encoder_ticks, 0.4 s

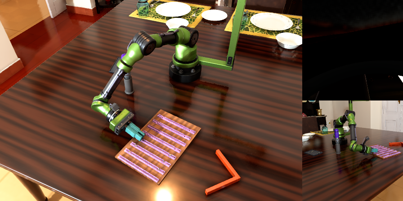R joints 15 66 -17 76 42 115 -2, 503 -17 32, 19 93 -31, -98 20 1, 5. Camera 1064 321 819, -66 -33 -68, -41 91 -4
2220,2803,1857,2909,2530,3355,2022,5

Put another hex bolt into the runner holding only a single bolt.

2221,2804,1857,2909,2528,3354,2021,5
